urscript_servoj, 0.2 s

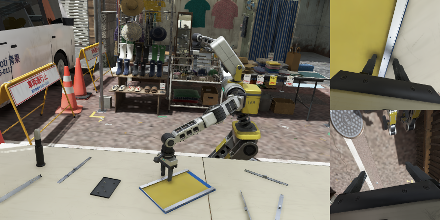R joints -7 135 44 101 -38 105 -140, 308 -258 1199, -1 0 -100, 0 100 0, 110. L joints 90 63 -124 43 -64 67 16, 437 610 780, 0 0 -100, 66 -75 0, 46. Torso joints 349. Base. Camera 381 1866 1608, 6 -94 -34, -100 -8 5
servoj([-0.1189, 2.3519, 0.7637, 1.7703, -0.6613, 1.8301, -2.4520]) # right
rq_move(0) # right
servoj([1.5657, 1.0953, -2.1655, 0.7501, -1.1096, 1.1747, 0.2850]) # left
rq_move(148) # left
set_torso([0.349])
set_base([0.000, 0.000, 0.0000])

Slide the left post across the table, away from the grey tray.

servoj([1.5575, 1.0920, -2.1632, 0.7438, -1.1049, 1.1721, 0.2807]) # left
